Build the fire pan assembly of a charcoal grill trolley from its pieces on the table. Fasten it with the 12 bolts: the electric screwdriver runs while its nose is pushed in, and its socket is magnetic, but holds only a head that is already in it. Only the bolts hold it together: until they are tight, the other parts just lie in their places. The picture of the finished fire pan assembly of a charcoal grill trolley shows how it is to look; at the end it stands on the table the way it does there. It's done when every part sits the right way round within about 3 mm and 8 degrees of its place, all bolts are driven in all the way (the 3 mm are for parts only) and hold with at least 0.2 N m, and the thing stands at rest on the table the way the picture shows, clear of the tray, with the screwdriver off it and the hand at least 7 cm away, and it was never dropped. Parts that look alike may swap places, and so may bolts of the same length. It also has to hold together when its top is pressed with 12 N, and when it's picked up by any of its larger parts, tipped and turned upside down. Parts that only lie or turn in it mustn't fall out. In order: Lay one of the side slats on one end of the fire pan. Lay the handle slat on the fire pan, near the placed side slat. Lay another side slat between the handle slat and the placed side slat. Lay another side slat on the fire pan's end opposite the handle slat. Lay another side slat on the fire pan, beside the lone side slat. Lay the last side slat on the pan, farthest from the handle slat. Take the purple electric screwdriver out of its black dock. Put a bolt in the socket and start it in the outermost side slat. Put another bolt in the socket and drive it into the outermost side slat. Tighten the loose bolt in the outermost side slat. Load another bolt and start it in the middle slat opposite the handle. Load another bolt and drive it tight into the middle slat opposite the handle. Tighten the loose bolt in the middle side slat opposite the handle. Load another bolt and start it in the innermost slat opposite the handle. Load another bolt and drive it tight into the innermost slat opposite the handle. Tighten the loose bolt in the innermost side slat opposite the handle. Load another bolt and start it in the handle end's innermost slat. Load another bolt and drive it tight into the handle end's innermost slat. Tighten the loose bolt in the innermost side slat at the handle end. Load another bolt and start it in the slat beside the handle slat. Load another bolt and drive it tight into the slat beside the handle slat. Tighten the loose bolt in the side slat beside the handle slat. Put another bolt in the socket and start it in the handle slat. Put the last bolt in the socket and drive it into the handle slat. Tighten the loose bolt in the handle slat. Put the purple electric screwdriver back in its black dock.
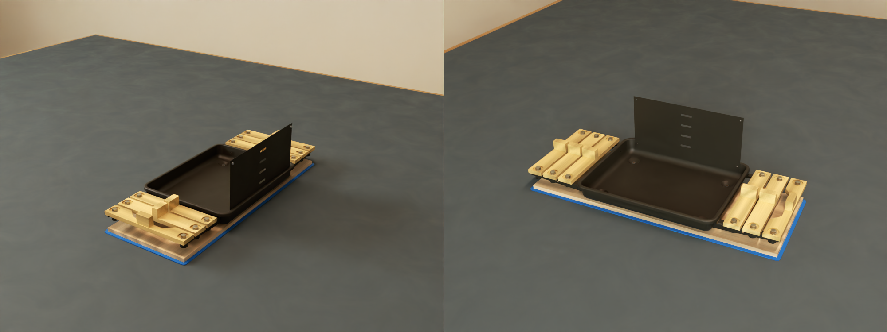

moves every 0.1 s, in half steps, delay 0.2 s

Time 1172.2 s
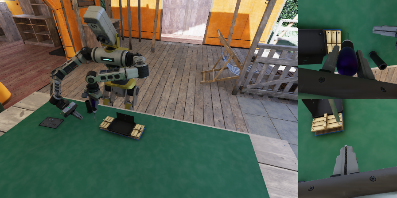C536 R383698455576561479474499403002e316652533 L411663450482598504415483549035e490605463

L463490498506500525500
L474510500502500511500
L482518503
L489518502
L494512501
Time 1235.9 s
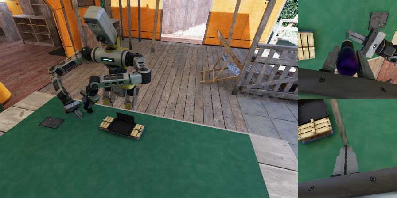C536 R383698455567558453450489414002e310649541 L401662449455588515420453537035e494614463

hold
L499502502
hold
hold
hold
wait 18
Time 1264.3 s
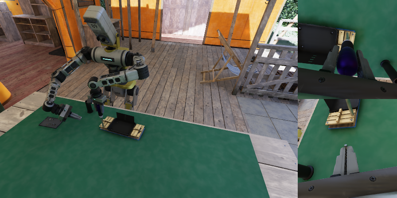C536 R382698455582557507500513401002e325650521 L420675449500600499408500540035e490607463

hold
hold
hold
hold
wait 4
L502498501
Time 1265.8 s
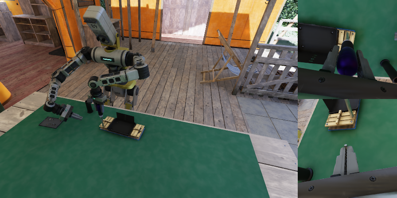C536 R383698455582557507500512401002e325650520 L421674449500600499408500540035e491606463

hold
hold
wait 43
L497490501501500503500
L494476501501500506500
L483458501504500517500
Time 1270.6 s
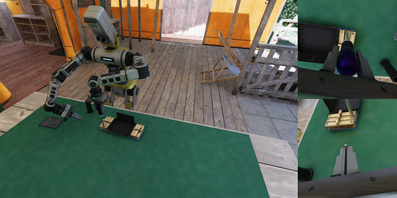C536 R383698455582557507500512401002e325650520 L421673449500600499408500540035e491606463

L463442503507500533500
L444438502510500544500
L433444505512500548500
L437464503509500541500
L450492501507500526500
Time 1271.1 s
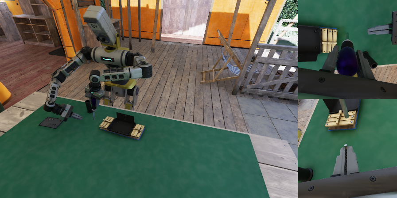C536 R383698455582557507500512401002e325650520 L411660450473596506412473539035e495606464

L465512504504500512500
L478520505
L489518502499500502500
L494512501
L497508501
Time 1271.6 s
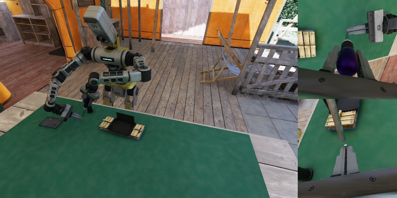C536 R383698455582557507500512401002e325650520 L401660451457590511418457538035e494611463

L497506501
L497504501
L497502501
R500498500 L500502500
L500502500
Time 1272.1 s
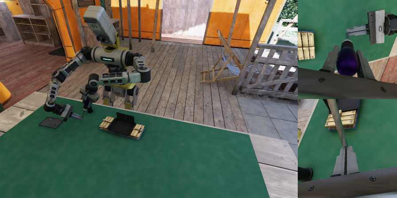C536 R383698455582557507500512401002e325650520 L400662451457590510418456538035e493612463

hold
hold
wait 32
L501502503
L502504501
L503506502
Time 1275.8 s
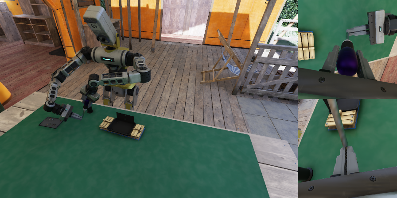C536 R383698455582557507500512401002e325650520 L400662451457590510418456538035e493612463

hold
L497506501
L493506500
L490508501
L492508502
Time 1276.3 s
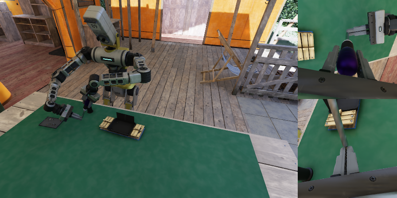C536 R383698455582557507500512401002e325650520 L400663451456589510419456538035e494613463

L494508501
L496508502
L496508502
R504494500499500497500
L499500502
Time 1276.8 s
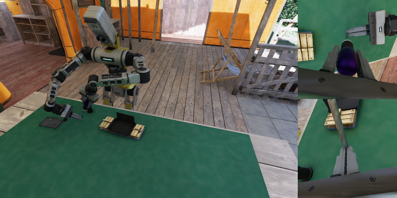C536 R382699455581558507499512401002e325650520 L399664451457590510418456538035e492613463

L502496501
L501496498
L500498500
hold
hold
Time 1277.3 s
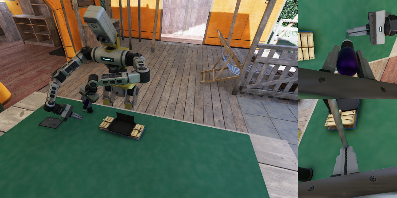C536 R383698455582557506499512401002e325650521 L399663451457590511418456538035e492613463

hold
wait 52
R500500500500500500518
hold
hold
R499502502
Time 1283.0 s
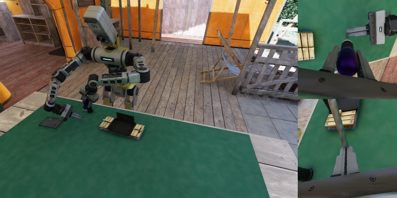C536 R383698455582557506499512401003e325650520 L399663451457590510418457538035e492613463

R494498501 L501492498
R482488498 L508478498
R467480496503504502500 L517466499498500499500
R454478497511510509500 L528462504497500493500e515468507
R442478501523518517491 L540466516496500483500
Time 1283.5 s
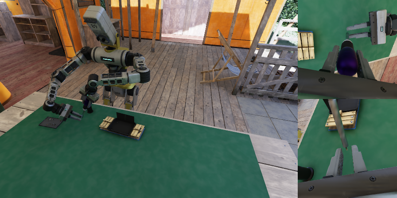C536 R381697455582557507500512401020e324649521 L400662451457590511418457538035e493612463

R434486508535530527500 L557478534495500473500
R429494512540540535500 L568496550493500467500
R428498516540544537500 L574512563492500464500
R430502517539548536500 L572526567492500464500
R431506516536550537500 L563542561494500468500
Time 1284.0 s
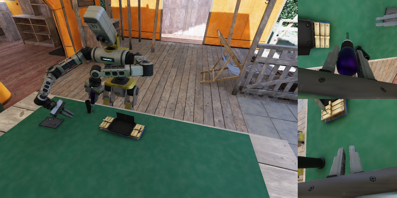C536 R365692456571570505473533409011e317640524 L412655457474597506412474540035e498603465

R429510514533552537500 L551550551496500476500
R430512517529556537500e479464518 L532550535497500486500
R432514521524558537500 L518544521
R431516520522560536500 L506534509501500498500
R431518520518560535500 L501522503
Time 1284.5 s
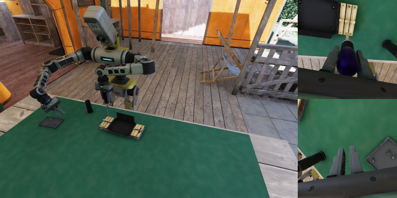C536 R346694461545589503424540448011e310631529 L428666471499600499408499540035e499601466

R431522523514562535500
R432528525509562534500
R433534524507562533500
R438540520503554528500
R454548516500534519500
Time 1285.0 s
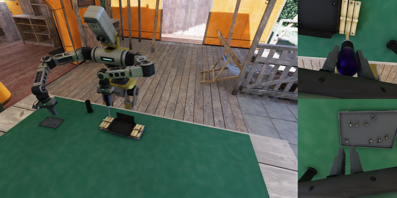C536 R329699466517598501402517500011e306626535 L428672473500600500408500540035e499604466

R473550513499514509500
R487542506501504503500
R497528501
R503512499
R501502498
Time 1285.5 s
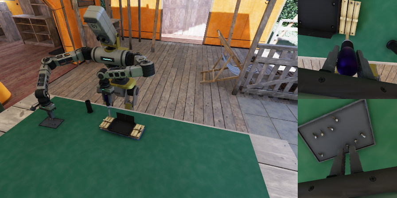C536 R316712471500600500406500533011e306629537 L428672473500600500408500540035e499604466

hold
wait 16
L500500500
L501500498
hold
L500500500
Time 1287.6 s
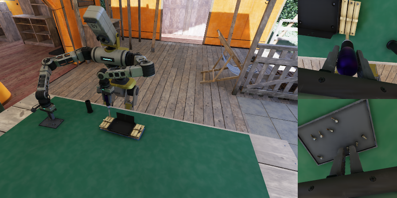C536 R316714471500600500406500533011e306630536 L428672473500600500408500540035e499604466

hold
L500502500
L500502500
L502502501
hold
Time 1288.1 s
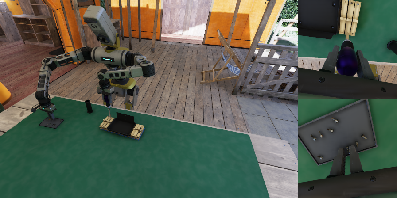C536 R316714471500600500406500533011e306630536 L429672472500600500408500540035e499604466

L499500502
hold
hold
hold
hold
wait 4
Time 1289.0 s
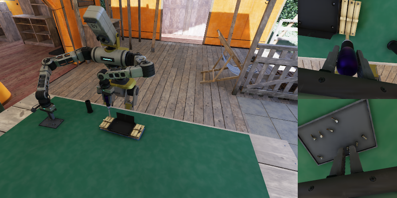C536 R316714471500600500406500533011e306630536 L429673473500600500408500540035e499605466

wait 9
L500502500
L500504500
L500504500
L498502499
hold
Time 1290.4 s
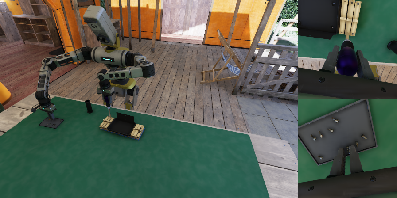C536 R316714471500600500406500533011e306630536 L429674473500600500408500540035e499605465

L499502497
hold
L502500501
Le499492502
hold
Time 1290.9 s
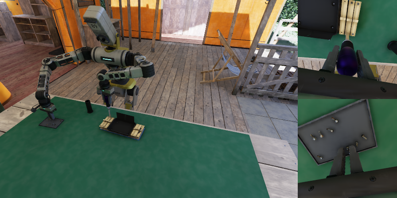C536 R316714471500600500406500533011e306630536 L428674472500600500408500540035e499605465

hold
hold
hold
hold
hold
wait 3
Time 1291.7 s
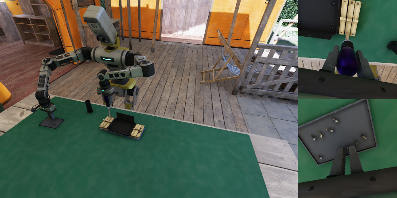C536 R316714471500600500406500533011e306630536 L429674473500600500408500540035e499604466

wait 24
R500504500 L500502500
R499510502 L502506501
R499512502 L502510501
R500512500 L502512501
R501508498 L500512500
L502512501
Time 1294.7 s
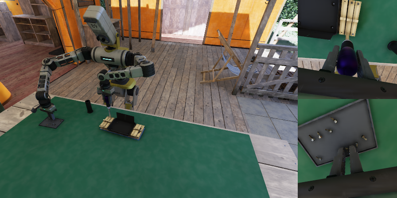C536 R316715471500600500406500533011e307631536 L429674473500600500408500540035e499604466

hold
R500500500500500500497
R500500500500500500504
R500500500500500500507 L500510500
hold
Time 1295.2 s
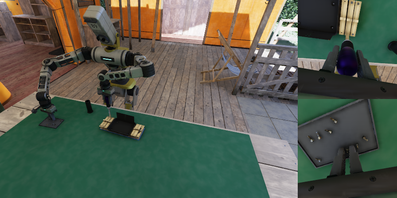C536 R316716471500600500406500533010e307631536 L429675473500600499408500540035e499605465

R499500497
R499500494
R499500490
R500500486
R500500486
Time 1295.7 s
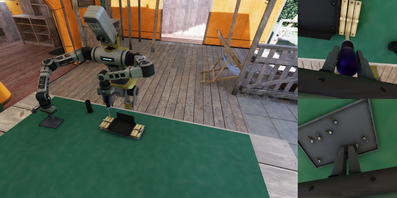C536 R316716471500600500406500533006e307631535 L429675473500600500408500540035e499605465

R498500492
R498502499500500500514
R500502500500500500505 L500510500
hold
hold
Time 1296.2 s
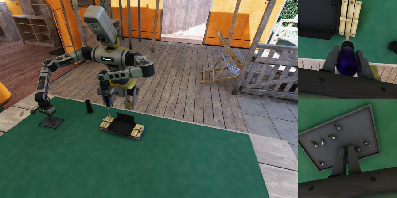C536 R316716468500600500406500533006e308632533 L429675473500600500408500540035e499605465

L500508500
hold
hold
hold
hold
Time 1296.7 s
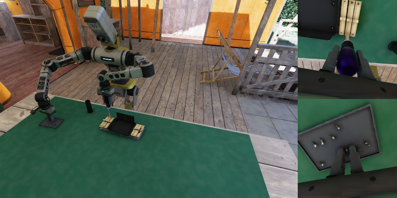C536 R316717468500600500406500533011e308632533 L428675473500600500408500540035e498605465

hold
R500500500500502500500
R501500503500510500500 L502510501
R504500505500518500500
R506500506500522500500
